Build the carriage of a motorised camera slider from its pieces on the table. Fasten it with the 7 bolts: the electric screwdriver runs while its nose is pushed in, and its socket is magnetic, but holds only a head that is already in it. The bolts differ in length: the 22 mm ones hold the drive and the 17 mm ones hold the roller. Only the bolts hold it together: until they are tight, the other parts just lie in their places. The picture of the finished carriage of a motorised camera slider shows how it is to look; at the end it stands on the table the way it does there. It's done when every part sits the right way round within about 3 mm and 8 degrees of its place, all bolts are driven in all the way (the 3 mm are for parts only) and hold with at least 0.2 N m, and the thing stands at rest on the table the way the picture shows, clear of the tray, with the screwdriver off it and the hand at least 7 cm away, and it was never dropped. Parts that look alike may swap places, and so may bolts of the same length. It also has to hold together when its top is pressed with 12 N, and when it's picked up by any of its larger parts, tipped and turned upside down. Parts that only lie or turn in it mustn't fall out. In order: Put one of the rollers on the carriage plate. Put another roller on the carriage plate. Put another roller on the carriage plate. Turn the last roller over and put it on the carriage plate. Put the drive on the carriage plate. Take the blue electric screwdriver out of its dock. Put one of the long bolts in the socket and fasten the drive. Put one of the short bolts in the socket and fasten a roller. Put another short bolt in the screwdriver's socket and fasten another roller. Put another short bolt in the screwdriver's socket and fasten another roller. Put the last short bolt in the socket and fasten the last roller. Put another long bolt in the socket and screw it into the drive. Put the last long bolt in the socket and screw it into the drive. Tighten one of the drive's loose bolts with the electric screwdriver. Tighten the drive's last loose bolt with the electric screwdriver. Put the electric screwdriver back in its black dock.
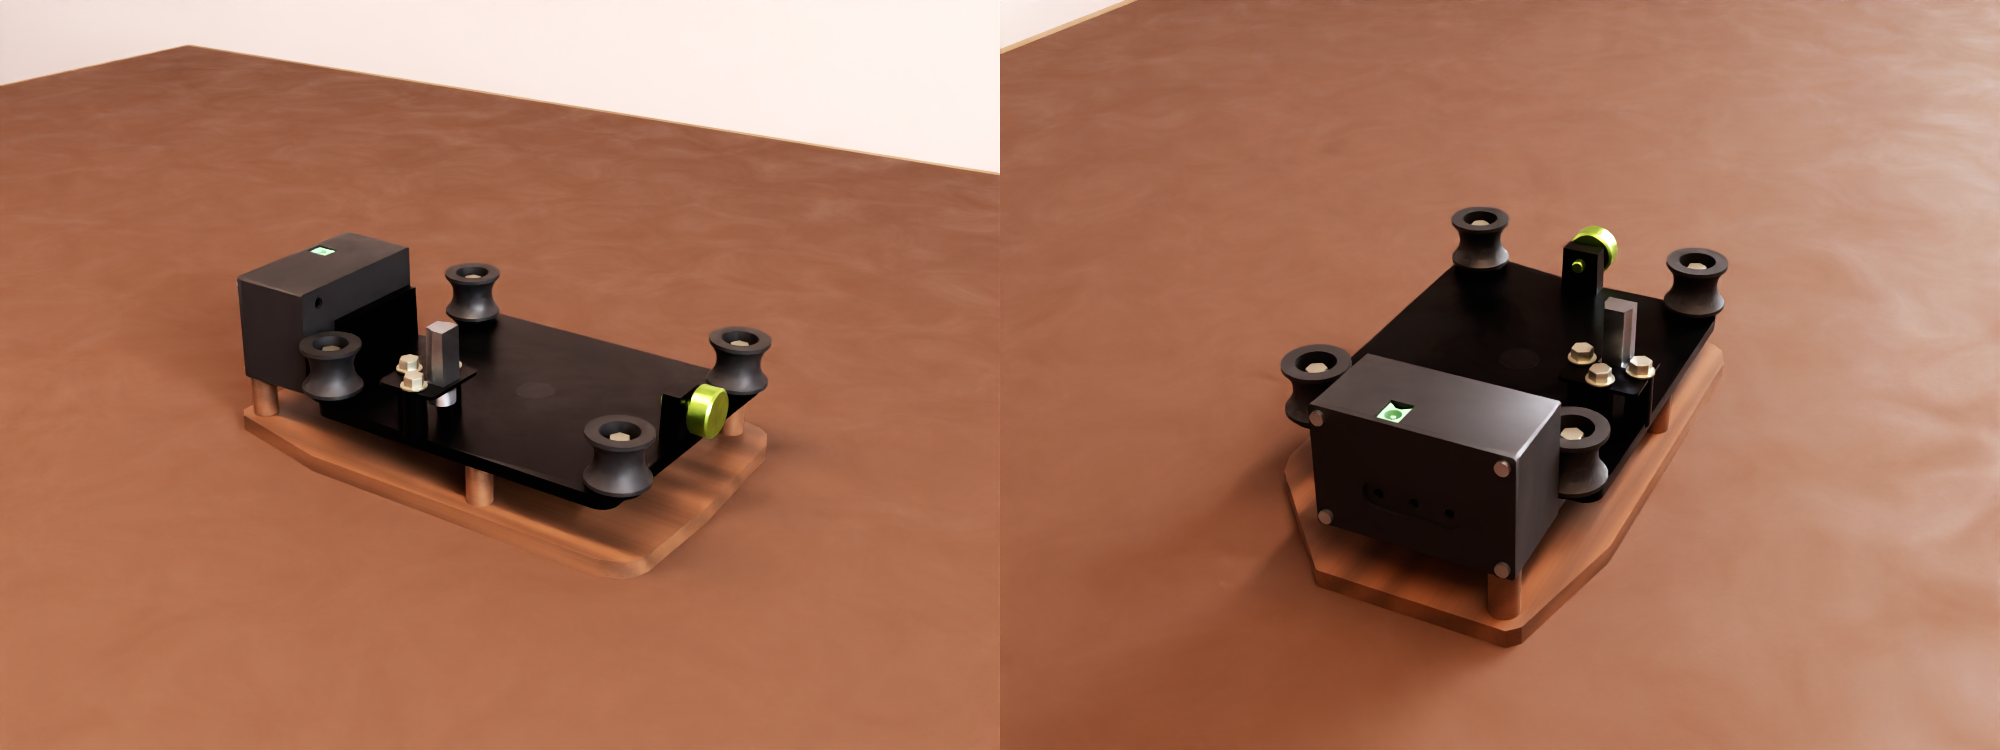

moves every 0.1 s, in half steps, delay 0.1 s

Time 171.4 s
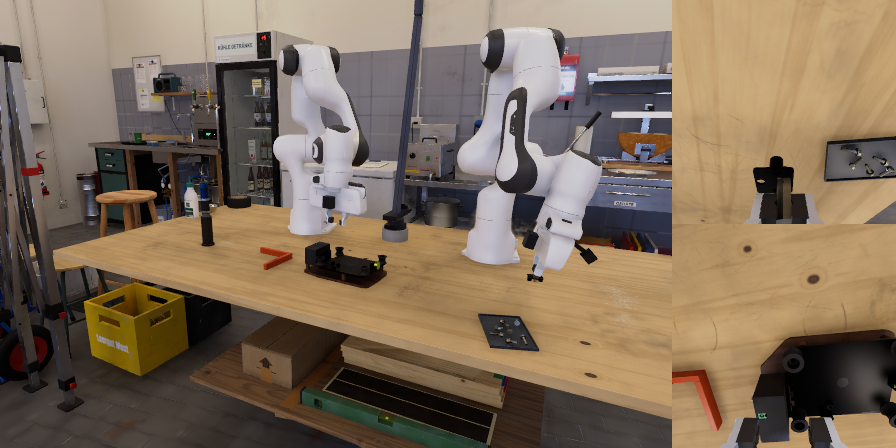C514 R502576576497600500577502437035e479450658 L622587495477597507477501403009e630452568

R471398515500532500500 L405466490499474498500
R467396515500530500500 L400484496499474498500
R459398517502532499500 L398496501499474498500
R452404521502536499500 L398498503499474498500
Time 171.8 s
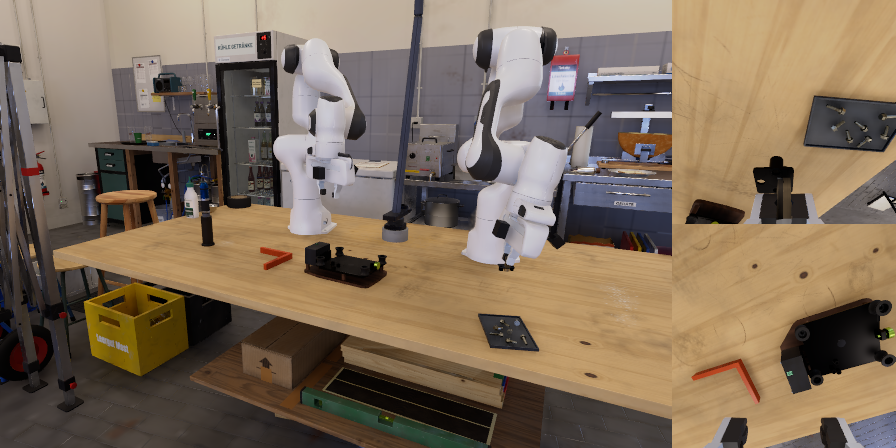C514 R496555579498600500561501421052e478448680 L602581494478598502497502400009e627450574

R440414529500538500500 L399496507497474499500
R429426533500536500500 L397496512498474501500
R413444538502536499500 L397496518498474501500
R406462542502536499500 L400498523500474500500
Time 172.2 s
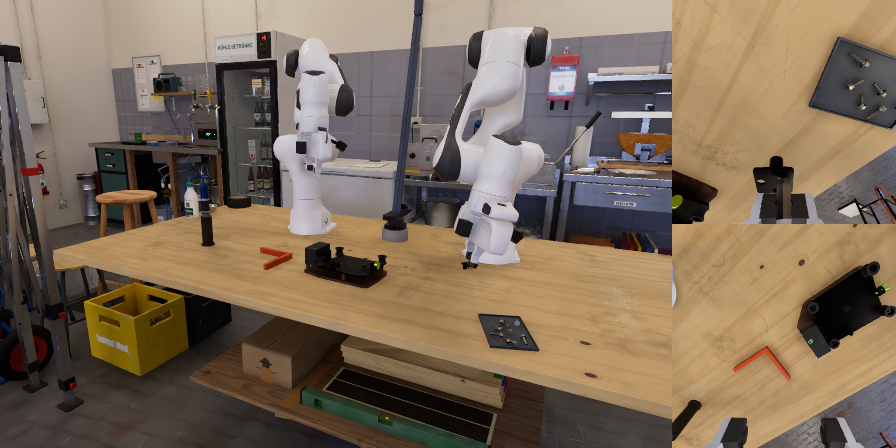C514 R485539584498600499541500409052e478450698 L583580495479598498514501401009e622451573

R401478546500536500500 L404498528500476500500
R399488546501534502500 L406500534498476501500
R397496545501532502500 L403500539498474501500
R397498545500532500500 L402500541499474503500
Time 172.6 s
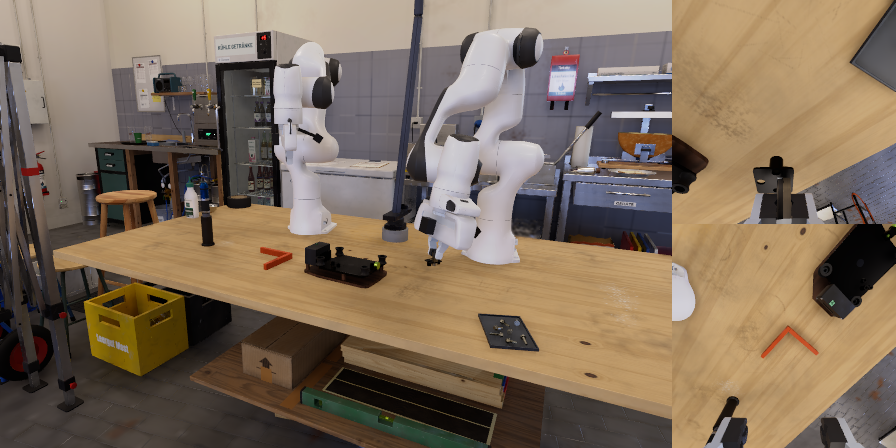C514 R462534594499600500514500401052e480454709 L560580501481598493535500406009e617452572

R399500546500532500500 L403500545499474503500
R401500546501530502500 L406500548499474503500
R402502548503530501500 L412500553499476503500
R400502548503532501500e522500491 L415500556499476503500
